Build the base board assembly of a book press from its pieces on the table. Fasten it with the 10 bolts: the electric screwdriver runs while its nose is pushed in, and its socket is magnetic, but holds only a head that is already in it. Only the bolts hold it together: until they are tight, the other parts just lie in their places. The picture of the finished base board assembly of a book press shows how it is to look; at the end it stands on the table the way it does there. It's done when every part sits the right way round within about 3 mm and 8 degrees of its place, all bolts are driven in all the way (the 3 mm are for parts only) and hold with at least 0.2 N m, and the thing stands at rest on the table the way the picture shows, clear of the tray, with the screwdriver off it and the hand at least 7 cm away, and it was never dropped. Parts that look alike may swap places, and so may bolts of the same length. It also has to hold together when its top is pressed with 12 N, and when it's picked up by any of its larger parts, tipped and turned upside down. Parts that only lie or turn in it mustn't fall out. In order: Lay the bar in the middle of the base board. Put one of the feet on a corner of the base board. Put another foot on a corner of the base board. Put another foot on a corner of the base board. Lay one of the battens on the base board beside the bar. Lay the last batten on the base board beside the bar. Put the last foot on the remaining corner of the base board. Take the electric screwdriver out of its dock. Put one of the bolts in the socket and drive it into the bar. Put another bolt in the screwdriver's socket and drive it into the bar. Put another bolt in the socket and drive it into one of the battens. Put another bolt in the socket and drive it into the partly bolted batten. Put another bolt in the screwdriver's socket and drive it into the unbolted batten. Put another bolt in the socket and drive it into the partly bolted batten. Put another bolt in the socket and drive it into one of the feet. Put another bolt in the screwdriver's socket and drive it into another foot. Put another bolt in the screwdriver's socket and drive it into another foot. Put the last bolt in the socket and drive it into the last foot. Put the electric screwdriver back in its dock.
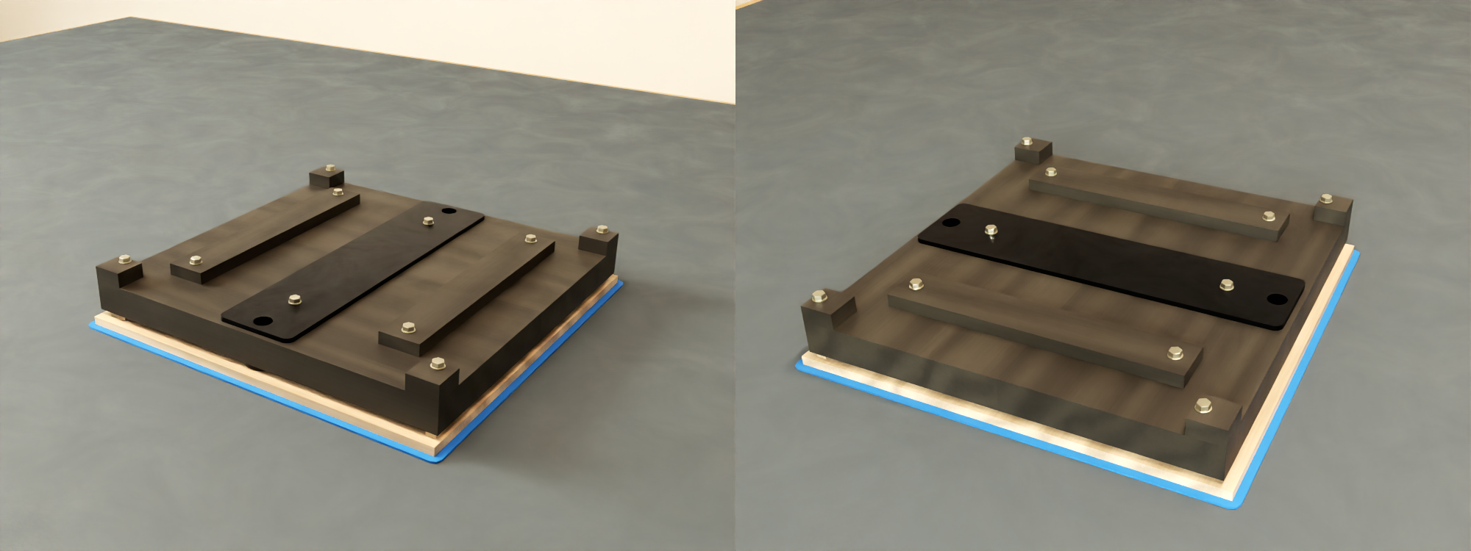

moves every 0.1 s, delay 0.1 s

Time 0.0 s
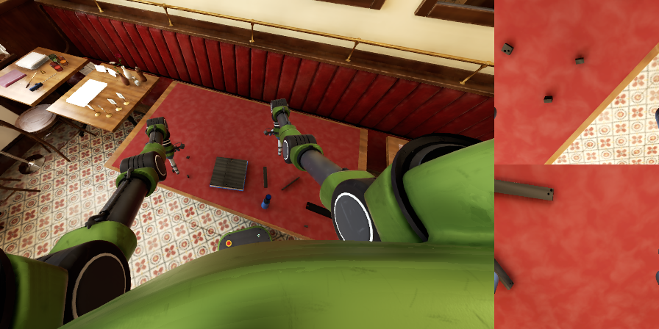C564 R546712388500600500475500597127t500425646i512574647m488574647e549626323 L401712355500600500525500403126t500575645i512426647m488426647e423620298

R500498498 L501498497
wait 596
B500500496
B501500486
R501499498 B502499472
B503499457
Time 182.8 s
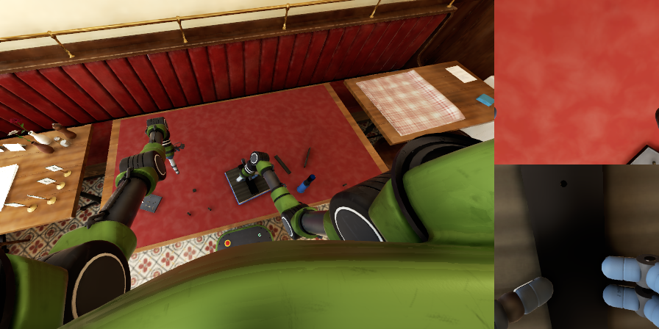C564 R504738340504600508590493544035t500475627i512526630m488526630e551656266 L401712355500600500525500403126t500575645i512426647m488426647e423619298

R501499496500500501500
R501499495
R501499495499500501500
R501498496
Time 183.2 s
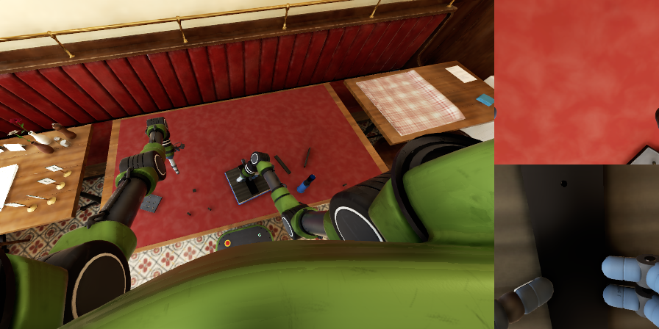C564 R505738339503600508590494544035t500475627i512526631m488526630e551656266 L401712355500600500525500403126t500575645i512426647m488426647e423619298

R501498497
R501499497498500500500
hold
R501500497498501501500
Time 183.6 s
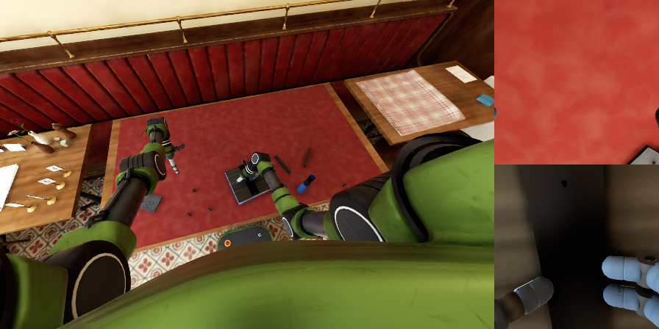C564 R505738339502600507590495544035t500475627i512527631m488527631e551656266 L401712355500600500525500403126t500575645i512426647m488426647e423619298

R501500497498501501500
R501501498498500500500
R502501498498500498500
R502502498498500498500
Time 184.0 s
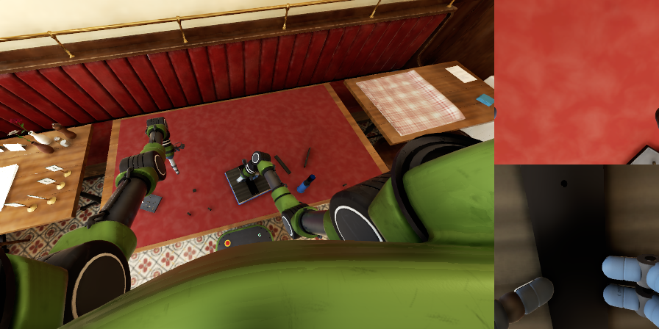C564 R505738339501600505590497544035t500475627i512527631m488527631e551656267 L401712355500600500525500403126t500575645i512426647m488426647e423620298

R501501498498500498500
R501500499
hold
hold
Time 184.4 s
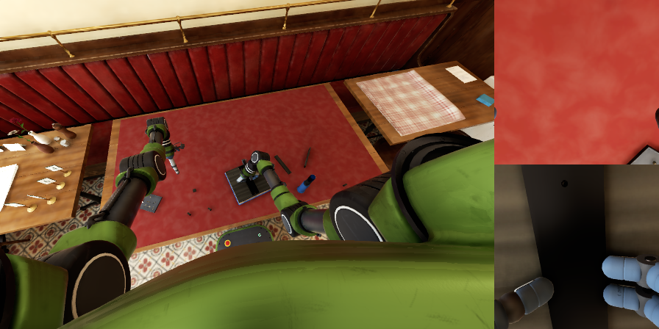C564 R505739339503600503590496544035t500475627i512527631m488527631e550655268 L401712355501600500525500403126t500575645i512426647m488426647e423620298

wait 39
R501499499
R501497499t500518491i500484493m500484493
R501499499t500509496i500492497m500492497
R501498499t500499500i500500501m500501500
Rt500498500i500502500m500502500
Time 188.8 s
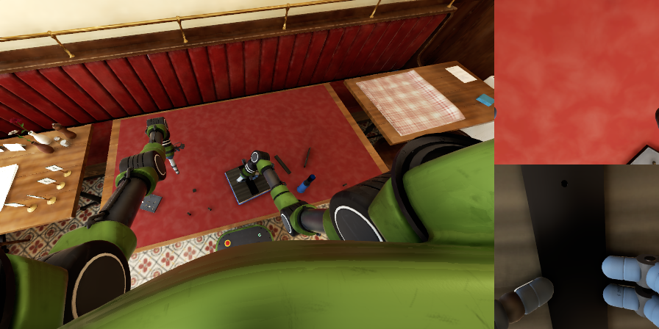C564 R505739339503600503590496544035t500475627i512527631m488527631e550655269 L401712355501600500525500403126t500575645i512426647m488426647e423619298

Rt500497500i500504500m500504500
Rt500496500i500505500m500505500
Rt500496501
Rt500496502
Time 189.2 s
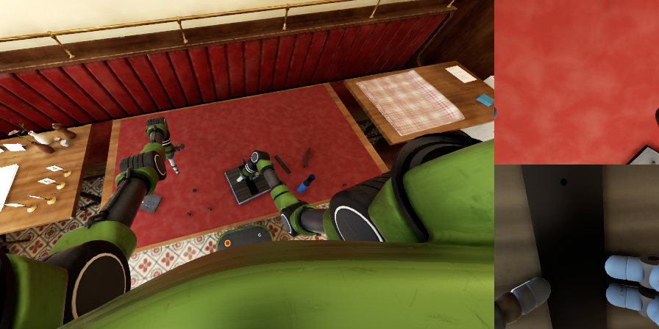C564 R505739339504600503590496544042t500471627i512530631m488530631e550655269 L401712355500600500525500403126t500575645i512426647m488426647e423619299

hold
Rt500497502
hold
hold
R500500499t500497502
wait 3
Rt500497501
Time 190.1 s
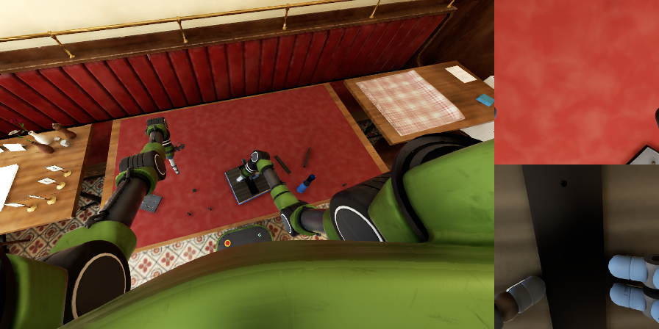C564 R505739339503600503590496544047t500468629i512531631m488532631e550655269 L401712355500600500525500403126t500575645i512426647m488426647e423619299

hold
hold
Rt500497501
hold
Rt500497501
hold
hold
hold
hold
hold
hold
hold
hold
hold
hold
hold
Rt500498501
hold
hold
hold
hold
hold
hold
hold
hold
hold
hold
hold
hold
hold
hold
Rt500499501
hold
hold
hold
hold
hold
hold
hold
hold
hold
hold
hold
hold
hold
hold
hold
hold
hold
hold
hold
hold
Rt500498500
hold
hold
hold
hold
hold
hold
Rt500499501
hold
hold
hold
hold
Rt500499501
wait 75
Rt500499502
hold
hold
Rt500498501
hold
Rt500498500
hold
hold
hold
hold
hold
hold
hold
hold
hold
hold
hold
hold
hold
hold
Rt500499500
hold
hold
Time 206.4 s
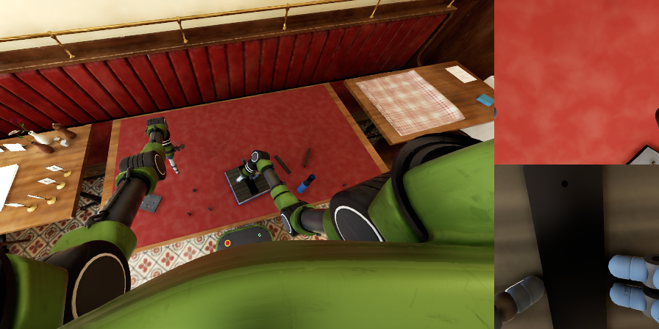C564 R505739339503600503590496544047t500468629i512531631m488532631e550655269 L401712355500600500525500403126t500575645i512426647m488426647e423619299

hold
hold
hold
Rt500499501
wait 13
Rt500499501
hold
hold
hold
Lt500499500i500501500m500501500
L505505495501498501500t500491500i500509500m500509500
L513515492502494501500t500488500i500512500m500512500
L523528484503489502500t500489500i500511500m500511500
L531537478505484502500t500489500i500511500m500511500
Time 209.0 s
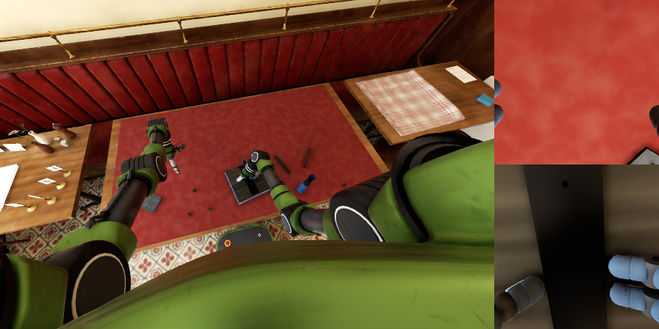C564 R505739339503600503590496544047t500468629i512531631m488532631e550655269 L402714355500600500526500404117t500568646i512434647m488434647e424622297

L537542469505481503500t500489500i500511500m500511500
L540542463505479502500t500489500i500511500m500511500
L542538458504479501500t500489500i500511500m500511500
L542533453503479501500t500489498i500511497m500511497
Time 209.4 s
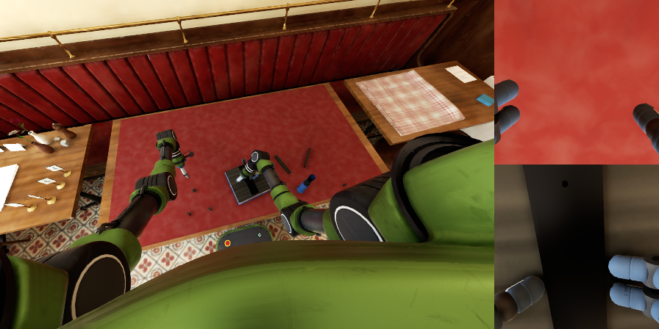C564 R505739339503600503590496544047t500468629i512531631m488532631e550655269 L412726348496600504543506410090t500554646i512447647m488447647e431636285

L542527449502480500500t500489494i500511493m500511493
L542521446501480499500t500488488i500512487m500512487
L541515444501480498500t500488485i500512486m500512486
L540510442500481498500t500489489i500511490m500511490
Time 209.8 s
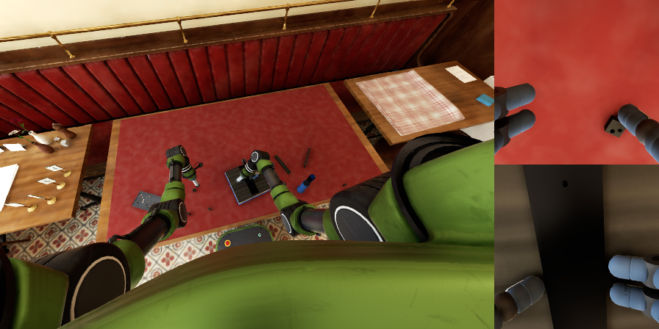C564 R505739339503600503590496544047t500468629i512531631m488532631e550655269 L425735334494600506562508422061t500540640i512462640m488462640e438648266

L539504440499482498500t500497498i500499500m500499500
L537499439499483497500t500494498i500504498m500504498
L535495439498483496500t500484492i500513495m500513495
L533492438497484496500t500476485i500521490m500521490
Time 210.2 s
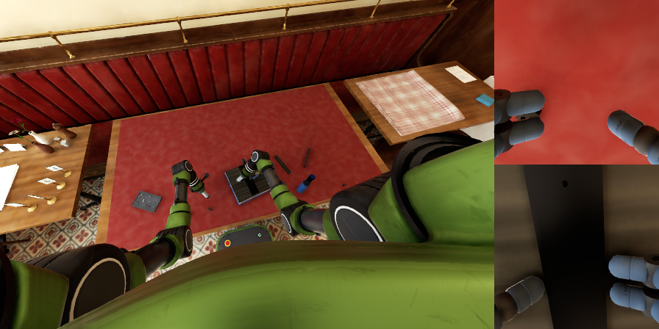C564 R505739340503600503590496544047t500468629i512531631m488532631e550655270 L437737316495600505576507436046t500531632i512468633m488468633e445655244

L529490444497486496500t500480488i500517493m500517493
L524490453497489497500t500509505i500494503m500494503
L517492467498492497500
L510495481
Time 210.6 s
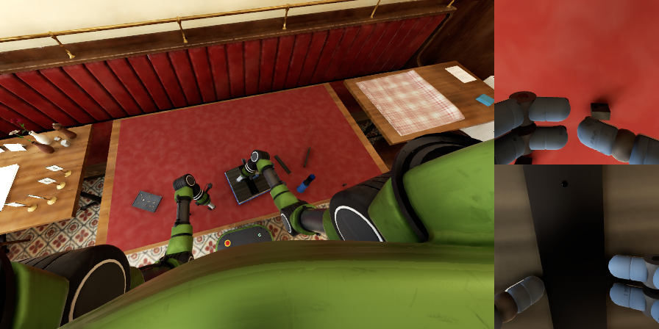C564 R505739340503600503590496544047t500468629i512531631m488532631e550655270 L447735299498600502586502448007t500511620i512486625m488486625e449656226

Lt500507503
hold
Rt500499500
hold
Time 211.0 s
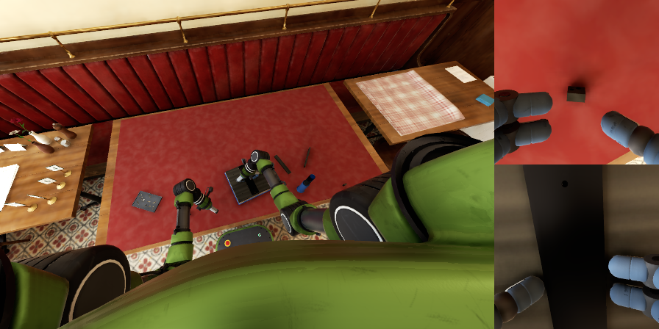C564 R505739340503600503590496544047t500468629i512531631m488532631e550655270 L450734294500600500588500452035t500527629i512474630m488474630e450656221

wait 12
Rt500500501
hold
hold
L497502499
L489509498
Rt500499501 L481516498
L477520497
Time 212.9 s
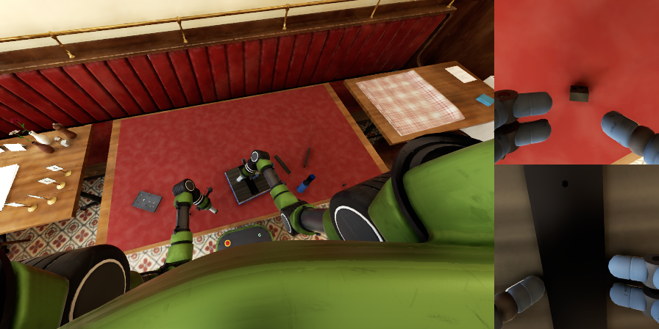C564 R505739340503600503590496544047t500468629i512531631m488532631e550655270 L448735294500600500588500452035t500527629i512474630m488474630e450656221

L479521497
L486521498
L493518499
hold
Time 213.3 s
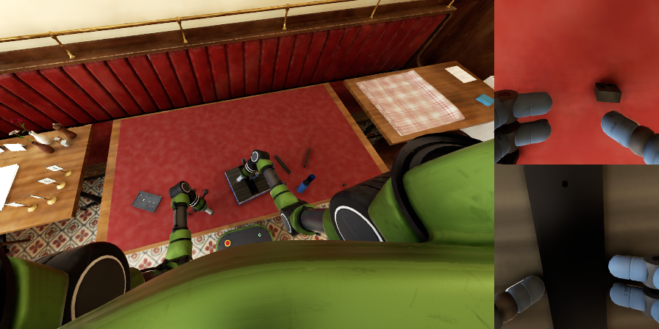C564 R505739340503600503590496544047t500468630i512531631m488532631e550655270 L442742294501600500588500452035t500527629i512474630m488474630e450656224

L500506500
Rt500499500 L501502502
L502500504
L503499505
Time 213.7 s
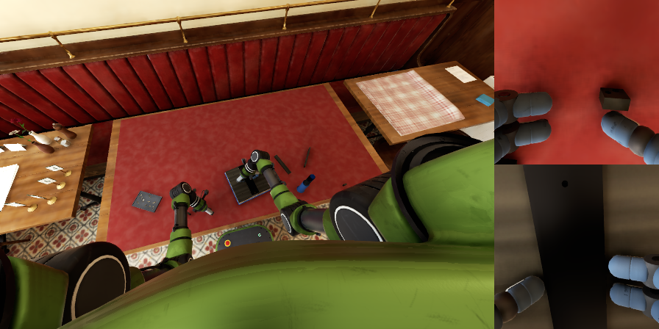C564 R505739340503600503590496544047t500468629i512531631m488532631e550655270 L442744294500600500588500452035t500527629i512474630m488474630e449656225

L504499505
L504500505
L503500504
L503500504
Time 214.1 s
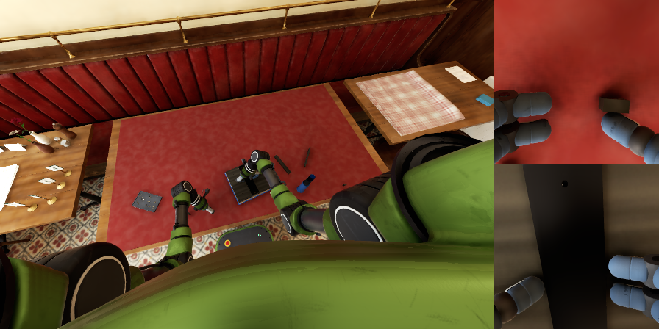C564 R505739340503600503590496544047t500468629i512531631m488532631e550655270 L443744296500600500588500452035t500527629i512474630m488474630e449656227

L503497504
L503492503
L506486503
L513482503
